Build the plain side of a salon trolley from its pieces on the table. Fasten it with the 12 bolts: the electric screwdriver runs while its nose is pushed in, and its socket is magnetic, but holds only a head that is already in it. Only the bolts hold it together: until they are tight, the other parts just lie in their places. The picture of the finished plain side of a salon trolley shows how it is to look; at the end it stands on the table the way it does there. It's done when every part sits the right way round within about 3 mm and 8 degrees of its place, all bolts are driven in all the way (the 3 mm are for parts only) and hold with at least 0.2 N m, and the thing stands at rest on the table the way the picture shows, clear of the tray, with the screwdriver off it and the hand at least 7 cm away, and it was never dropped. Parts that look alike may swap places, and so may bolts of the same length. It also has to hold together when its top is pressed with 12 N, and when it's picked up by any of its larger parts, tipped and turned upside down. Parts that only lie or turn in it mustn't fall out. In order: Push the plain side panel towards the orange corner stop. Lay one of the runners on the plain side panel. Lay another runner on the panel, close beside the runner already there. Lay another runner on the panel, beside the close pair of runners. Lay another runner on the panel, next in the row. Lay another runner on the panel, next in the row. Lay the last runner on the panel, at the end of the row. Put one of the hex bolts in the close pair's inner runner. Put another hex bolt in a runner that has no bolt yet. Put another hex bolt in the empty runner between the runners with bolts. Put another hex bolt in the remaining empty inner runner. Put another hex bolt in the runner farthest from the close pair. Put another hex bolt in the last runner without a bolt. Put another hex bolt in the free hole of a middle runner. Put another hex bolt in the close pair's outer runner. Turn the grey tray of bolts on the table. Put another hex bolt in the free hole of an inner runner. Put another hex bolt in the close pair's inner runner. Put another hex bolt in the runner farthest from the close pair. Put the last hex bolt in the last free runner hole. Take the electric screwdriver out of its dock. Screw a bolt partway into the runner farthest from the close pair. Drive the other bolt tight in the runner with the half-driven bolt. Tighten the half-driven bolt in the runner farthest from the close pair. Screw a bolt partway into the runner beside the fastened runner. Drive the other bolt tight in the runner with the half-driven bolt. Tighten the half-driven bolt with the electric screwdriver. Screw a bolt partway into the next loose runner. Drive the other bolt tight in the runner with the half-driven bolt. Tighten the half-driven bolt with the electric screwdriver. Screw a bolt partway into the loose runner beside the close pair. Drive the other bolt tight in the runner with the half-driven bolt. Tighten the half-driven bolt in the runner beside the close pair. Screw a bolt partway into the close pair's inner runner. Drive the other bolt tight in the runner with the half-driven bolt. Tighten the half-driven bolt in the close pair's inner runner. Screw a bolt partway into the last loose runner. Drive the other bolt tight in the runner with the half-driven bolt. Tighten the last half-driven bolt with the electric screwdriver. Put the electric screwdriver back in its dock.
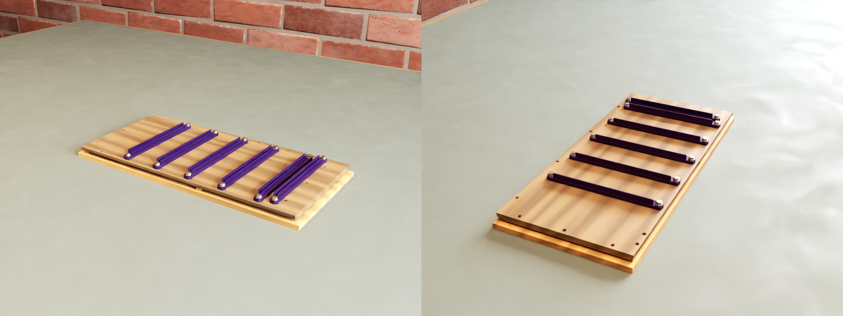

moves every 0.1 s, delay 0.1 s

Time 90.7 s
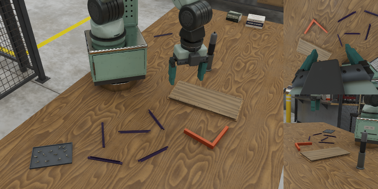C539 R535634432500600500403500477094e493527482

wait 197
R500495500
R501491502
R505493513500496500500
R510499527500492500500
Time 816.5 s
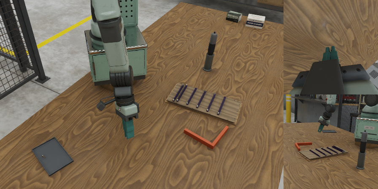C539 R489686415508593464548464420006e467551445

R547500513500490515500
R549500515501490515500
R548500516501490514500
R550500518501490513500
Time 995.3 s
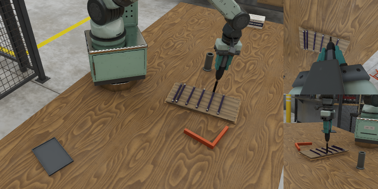C539 R584658486496600504600504500030e521552474

hold
hold
hold
hold
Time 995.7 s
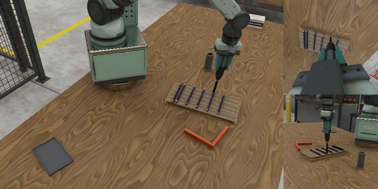C539 R584658486496600504600504500030e521552474

hold
hold
hold
hold
hold
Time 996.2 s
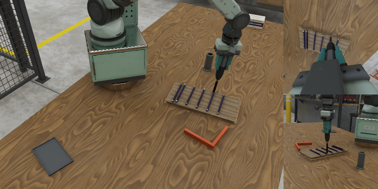C539 R584658486496600504600504500030e521552474

hold
hold
hold
hold
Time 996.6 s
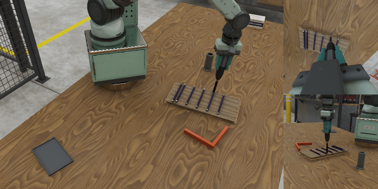C539 R584658486496600504600504500030e521552474

hold
hold
hold
hold
hold
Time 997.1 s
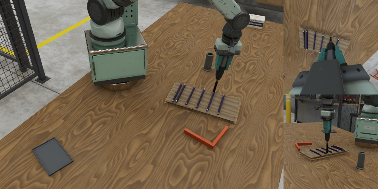C539 R584658486496600504600504500030e521552474

hold
hold
hold
hold
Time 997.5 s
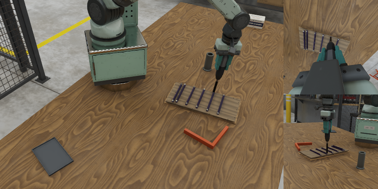C539 R584658486496600504600504500030e521552474

R499499500
R499500501
R498501501499500499500
R498501501
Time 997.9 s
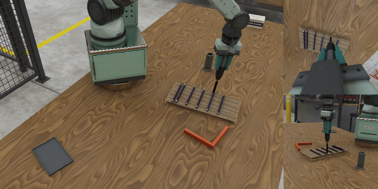C539 R584658487496600504600504500030e521551475

R498501500
R499501500499500500500
R498501501
R498500501499500500500
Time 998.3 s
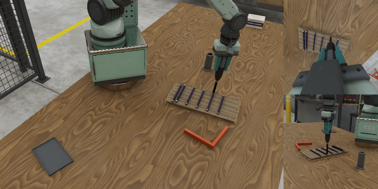C539 R584660487498600503600502500030e521551475

R498501501
R499500500499500500500
R499501500
R499501500500500500500
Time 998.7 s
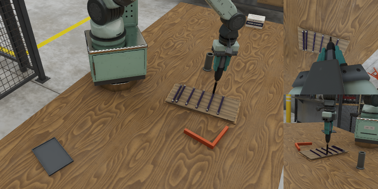C539 R583660487499600502600501500030e521550476

R498502500
R499502500499500500500
hold
R499501500
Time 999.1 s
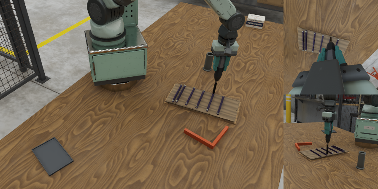C539 R583660487500600502600500500030e521550476

hold
hold
hold
hold
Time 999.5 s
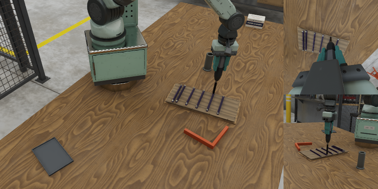C539 R583660487500600501600500500030e521550476

hold
hold
hold
hold
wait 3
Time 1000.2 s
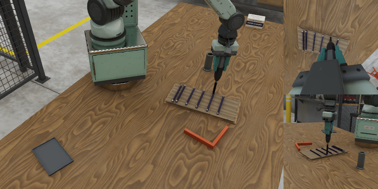C539 R583660487500600501600500500030e521550476

hold
hold
hold
hold
hold
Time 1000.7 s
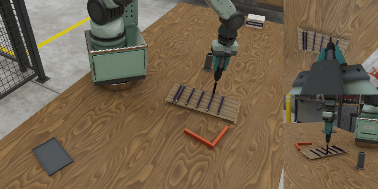C539 R583660487500600501600500500030e521550476

hold
hold
hold
hold
hold
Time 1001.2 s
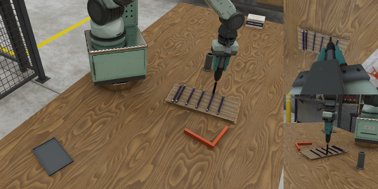C539 R583660487500600501600500500030e521550476

hold
hold
hold
hold
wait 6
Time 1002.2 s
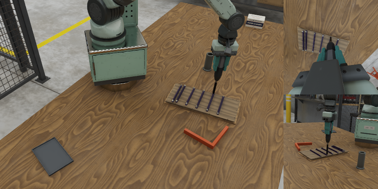C539 R583660487500600501600500500030e521550476

hold
hold
hold
hold
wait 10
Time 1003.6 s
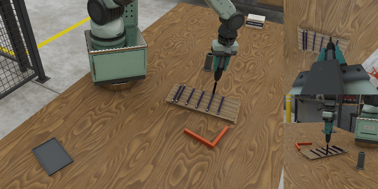C539 R583660487500600501600500500030e521550476

hold
hold
hold
hold
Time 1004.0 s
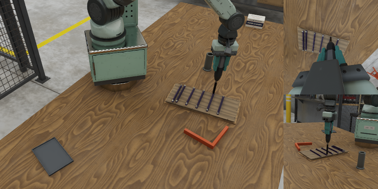C539 R583660487500600501600500500030e521550476

hold
hold
hold
hold
hold
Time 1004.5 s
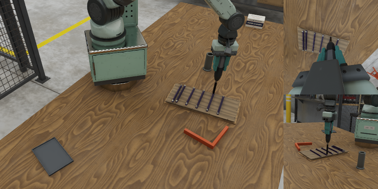C539 R583660487500600501600500500030e521550476

hold
hold
hold
hold
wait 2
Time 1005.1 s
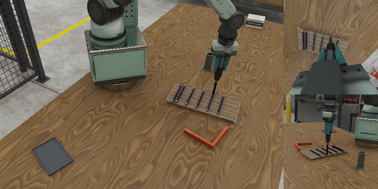C539 R583660487500600501600500500030e521550476

hold
hold
hold
hold
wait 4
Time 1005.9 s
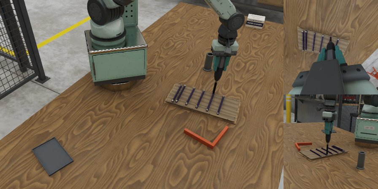C539 R583660487500600501600500500030e521550476

hold
hold
hold
hold
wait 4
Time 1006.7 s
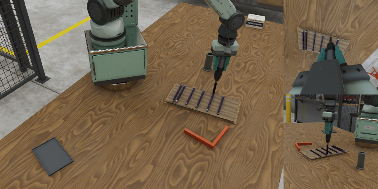C539 R583660487500600501600500500030e521550476

hold
hold
hold
hold
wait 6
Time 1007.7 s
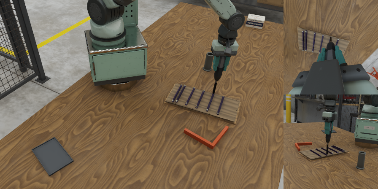C539 R583660487500600501600500500030e521550476

hold
hold
hold
hold
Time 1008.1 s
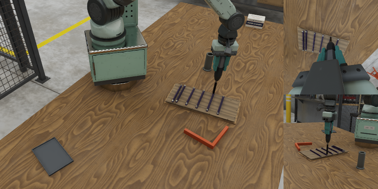C539 R583660487500600501600500500030e521550476

hold
hold
hold
hold
hold
